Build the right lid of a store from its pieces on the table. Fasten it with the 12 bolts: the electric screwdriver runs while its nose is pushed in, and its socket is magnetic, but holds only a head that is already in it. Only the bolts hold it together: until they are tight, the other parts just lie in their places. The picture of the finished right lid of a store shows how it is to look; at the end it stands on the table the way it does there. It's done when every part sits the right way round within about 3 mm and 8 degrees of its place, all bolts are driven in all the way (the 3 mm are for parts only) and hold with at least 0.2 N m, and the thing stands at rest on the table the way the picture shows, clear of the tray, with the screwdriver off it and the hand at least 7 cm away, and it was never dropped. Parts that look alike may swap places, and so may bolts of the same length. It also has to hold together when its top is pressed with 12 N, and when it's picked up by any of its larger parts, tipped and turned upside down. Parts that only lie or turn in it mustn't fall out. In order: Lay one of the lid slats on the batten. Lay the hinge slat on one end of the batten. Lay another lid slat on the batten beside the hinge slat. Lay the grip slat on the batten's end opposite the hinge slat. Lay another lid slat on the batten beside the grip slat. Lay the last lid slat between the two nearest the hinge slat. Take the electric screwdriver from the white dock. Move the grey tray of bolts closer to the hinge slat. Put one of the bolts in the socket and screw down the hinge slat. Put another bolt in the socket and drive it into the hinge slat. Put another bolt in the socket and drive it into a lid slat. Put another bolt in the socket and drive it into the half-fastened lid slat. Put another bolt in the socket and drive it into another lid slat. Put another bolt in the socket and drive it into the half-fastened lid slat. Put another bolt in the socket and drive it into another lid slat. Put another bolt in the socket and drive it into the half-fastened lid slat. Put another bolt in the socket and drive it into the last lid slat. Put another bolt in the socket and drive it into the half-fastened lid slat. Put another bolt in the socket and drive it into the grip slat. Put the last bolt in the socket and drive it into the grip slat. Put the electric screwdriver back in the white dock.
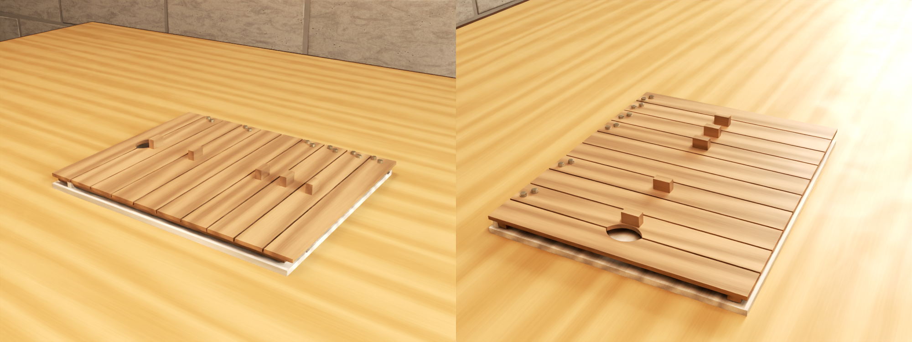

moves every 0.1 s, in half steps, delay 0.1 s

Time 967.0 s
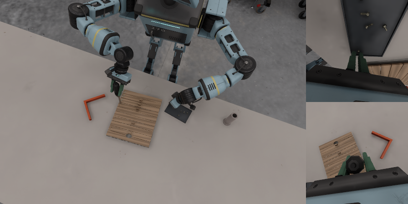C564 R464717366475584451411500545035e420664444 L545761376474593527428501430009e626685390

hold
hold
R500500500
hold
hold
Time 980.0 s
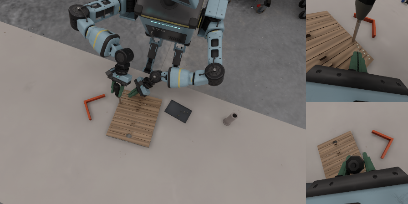C564 R464720367475583450411500545035e420666444 L477753381424559472463497593001e592696385

L496524500496502500500
L498518499
R500508500 L500512500
L500508500500500500500
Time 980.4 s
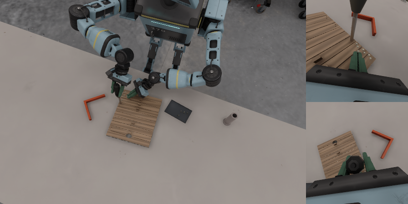C564 R464720367475583450411500545035e420666444 L476756381424557470464500593001e590700386

hold
hold
R498510499
hold
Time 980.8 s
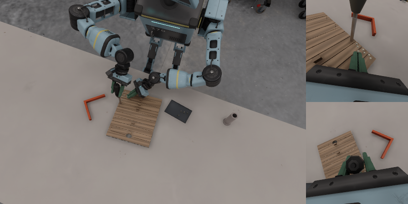C564 R464721367475583450411500545035e420666444 L476756381423557470464501593001e590701386

hold
hold
hold
hold
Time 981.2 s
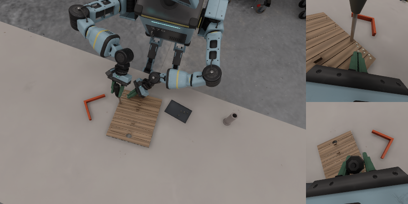C564 R464721367475583450411500545035e420666444 L476756381423557470464501593001e590701386

hold
hold
R500510500
hold
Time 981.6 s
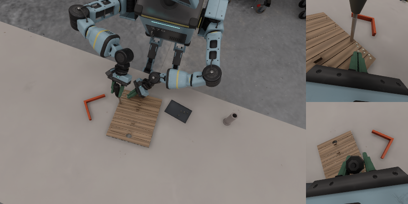C564 R464721367475583450411500545035e420666444 L476756381423557470464501593001e590701386

hold
hold
hold
hold
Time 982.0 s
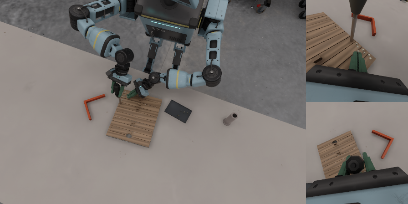C564 R464721367475583450410500544035e420666444 L476756381423557470464501593001e590701386

hold
R500506500
R500498500
R500488500
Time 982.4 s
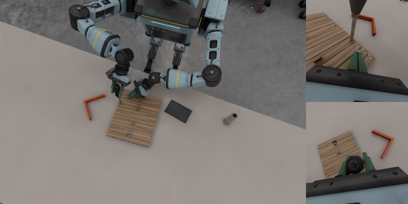C564 R464721367475583450411500545035e420666444 L476756381423557470464501593001e590701386

R500480500e501484503
R500468500
R500466500
R500480500
